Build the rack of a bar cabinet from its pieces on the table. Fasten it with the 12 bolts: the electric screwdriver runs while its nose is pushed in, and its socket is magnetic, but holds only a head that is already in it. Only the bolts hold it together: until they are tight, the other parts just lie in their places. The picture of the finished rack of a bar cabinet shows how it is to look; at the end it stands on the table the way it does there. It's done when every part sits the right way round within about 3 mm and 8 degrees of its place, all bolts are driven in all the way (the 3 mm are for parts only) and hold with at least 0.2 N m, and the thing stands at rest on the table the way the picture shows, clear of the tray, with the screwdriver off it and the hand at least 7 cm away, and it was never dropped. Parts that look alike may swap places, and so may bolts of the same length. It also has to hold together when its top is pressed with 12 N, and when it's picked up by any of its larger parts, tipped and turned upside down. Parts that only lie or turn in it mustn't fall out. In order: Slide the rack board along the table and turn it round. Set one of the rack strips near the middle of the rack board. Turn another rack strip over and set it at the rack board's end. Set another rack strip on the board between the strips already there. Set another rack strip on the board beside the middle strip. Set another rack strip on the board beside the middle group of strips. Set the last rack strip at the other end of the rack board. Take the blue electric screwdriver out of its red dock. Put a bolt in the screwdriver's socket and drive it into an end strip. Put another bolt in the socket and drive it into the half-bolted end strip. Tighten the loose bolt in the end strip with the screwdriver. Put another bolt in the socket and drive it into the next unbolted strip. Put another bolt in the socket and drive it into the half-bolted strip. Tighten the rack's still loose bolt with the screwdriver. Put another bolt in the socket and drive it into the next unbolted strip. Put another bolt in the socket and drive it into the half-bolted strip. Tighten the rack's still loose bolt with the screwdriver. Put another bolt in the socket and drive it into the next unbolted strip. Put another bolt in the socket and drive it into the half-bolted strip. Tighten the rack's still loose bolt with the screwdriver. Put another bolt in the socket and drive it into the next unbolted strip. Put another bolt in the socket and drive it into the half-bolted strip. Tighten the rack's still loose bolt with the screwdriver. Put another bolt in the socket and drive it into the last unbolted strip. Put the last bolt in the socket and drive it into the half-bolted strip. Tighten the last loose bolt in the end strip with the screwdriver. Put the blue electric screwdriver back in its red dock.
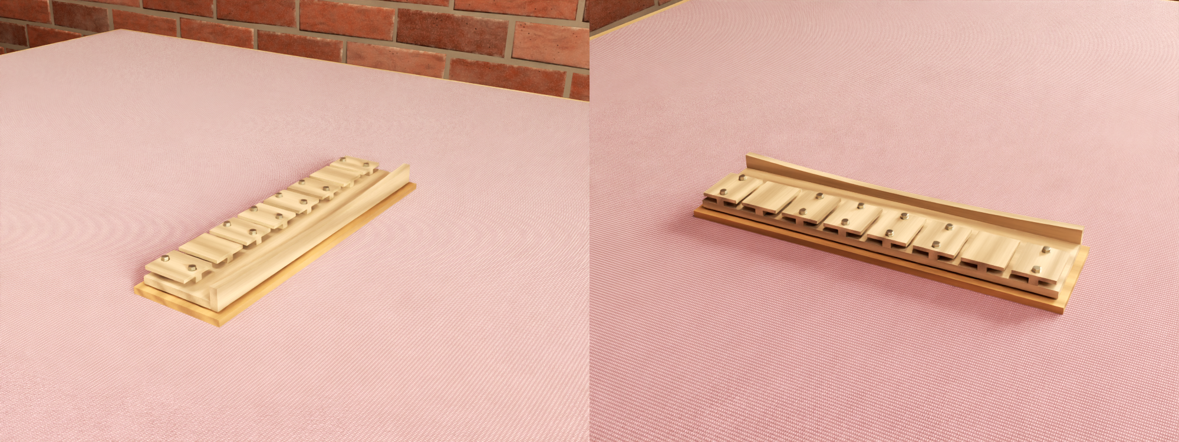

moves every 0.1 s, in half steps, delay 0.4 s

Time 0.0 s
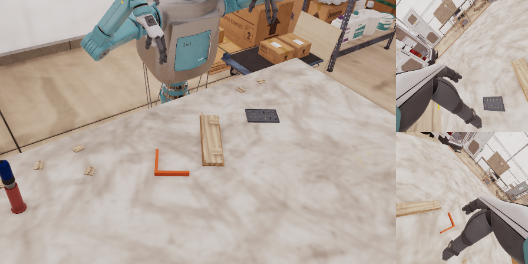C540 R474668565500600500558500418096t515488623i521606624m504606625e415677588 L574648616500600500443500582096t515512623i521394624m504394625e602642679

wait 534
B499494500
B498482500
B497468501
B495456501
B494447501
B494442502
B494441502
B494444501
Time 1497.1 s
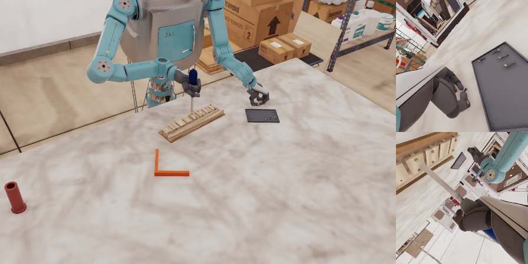C540 R514721579526504404597501526000t537563603i519534573m505533572e417701584 L592765625500600500407500463000t518464606i518442607m506457574e549731685

Lt500501500i500501500
Lt500499498i500502498m500500499
Lt500498498i500503498m500500497
hold
Lm500500497
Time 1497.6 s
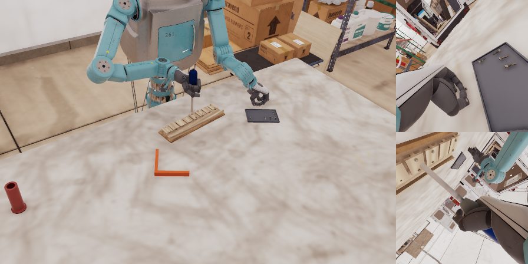C540 R514721579526504404597501526000t537563603i520534573m505533572e417701584 L592765625500600500407500463000t518460607i519447608m506457574e549731685

Lm500500497
Lm500500497
L497502501i500502500m500500497
L497500501t500498499
Rm500511485 L497494501i500501500
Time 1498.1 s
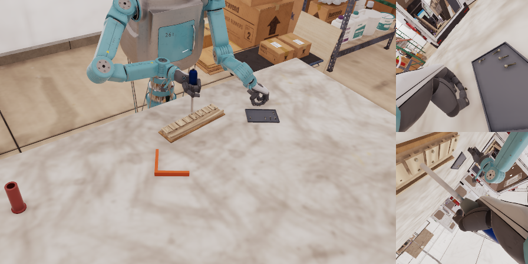C540 R514721579526504404597501526000t537563603i520534573m505533572e417701584 L592765625500600500407500463000t518460606i519447607m506457571e549731685

L498488499t500499499
L500482500m500500501
L500484500
L500488500m500500502
hold
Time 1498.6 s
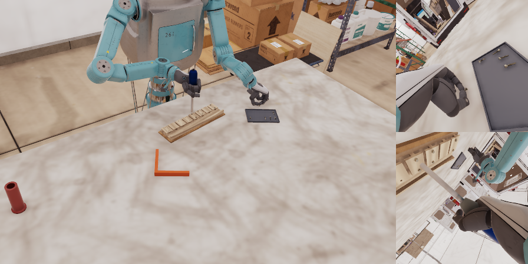C540 R514721579526504404597501526000t537563603i520534573m505533572e417701584 L592764625499600500407499463000t518460606i519447608m506456567e549731685

Lt500499500
hold
hold
Lm500500501
hold
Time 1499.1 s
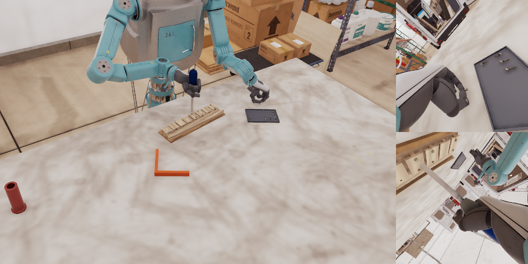C540 R514721579526504404597501526000t537563603i520534573m505533572e417701584 L592761625499600500407499463000t518460606i519447608m506457569e549730685

hold
hold
hold
hold
hold
hold
hold
hold
hold
hold
Ri502513483
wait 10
Li500502499
Rm501511485
hold
hold
hold
Rm500511485
hold
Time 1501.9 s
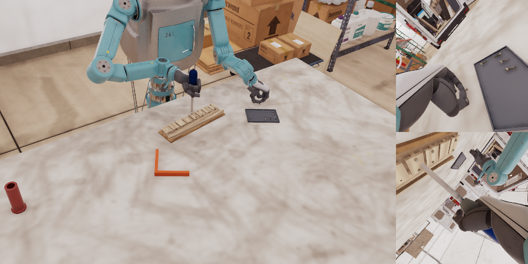C540 R514721579526504404597501526000t537563603i519534573m506533572e417701584 L592761625499600500407499463000t518460606i519447608m506457570e549730685

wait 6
R502496501 L500498500499502502500
R503488504 L498494499496510507500
R508474507m500511485 L497490501490520513500
R515460510 L496484500486530522500
R521446512 L494476499479540530500
R524436515i503512482e537480484 L492472498472550535500e537506545
R527430517 L489468499465554538500e564498563
R531430519 L488466500463552539500e571492567
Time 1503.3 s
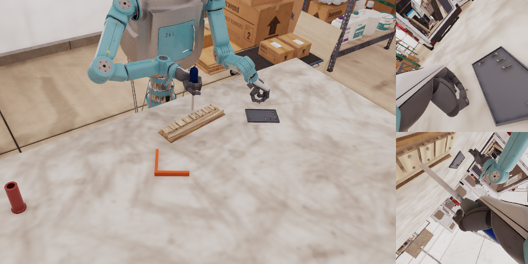C540 R515717580526504404597501526000t537563603i519534573m506533572e418701583 L591760625492600496404491473000t518460606i519447608m506457570e550731687

R534438521502498501500 L488464498459548541500
R538448526 L487462495453546543500
R544454531503498499500 L485460494449542543500
R552462538503496499500 L483458493447536542500
R556468540500496500500 L479456493444532542500
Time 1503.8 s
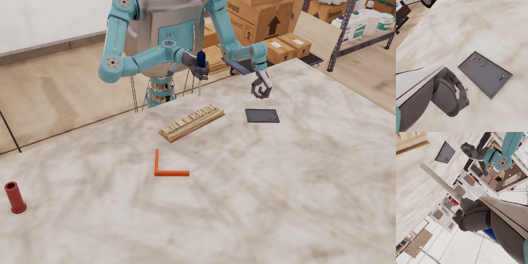C540 R522700584526504404596501526000t537563603i520534573m506533572e429696580 L587751624456588480411461524000t518460606i519447608m506457570e561732700

R557468541500496500500e579488514 L474456493442526543500e487508511
R557470541502496501500 L468462491439516539500e479512521
R559470542502494501500 L460472489436506538500e465520531
R559470542 L449482488435496535500e445526538
R559470542503496499500 L445494488436482533500e425528541
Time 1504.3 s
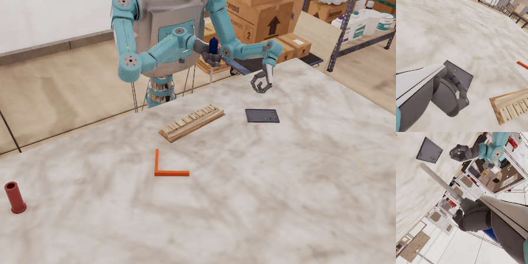C540 R535690593529504404596501529000t537563603i520534573m506533572e447695581 L581739621420551468445457571000t518460606i519447608m506457570e562732705

R556472540503494499500i502513483 L444502490442474530500e411524537
R549476536 L446508491453470527500e409518527
R539480529500496500500 L455510491465472522500e421512518
R527486522 L470508492476478514500e448506512
R514490512 L482504495487486507500
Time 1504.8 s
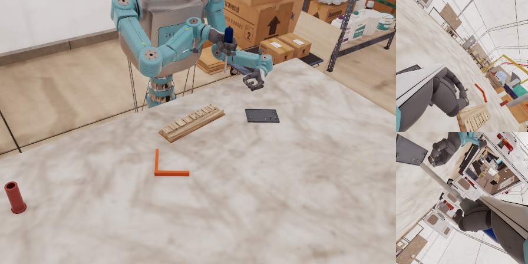C540 R551682604533505406594501533000t537563603i520534573m506533572e467691587 L569731618413501450451489586000t518460606i519448608m506457570e551737713

R504494505
R502498501502498501500 L497502498499498502500
L500500500
hold
hold
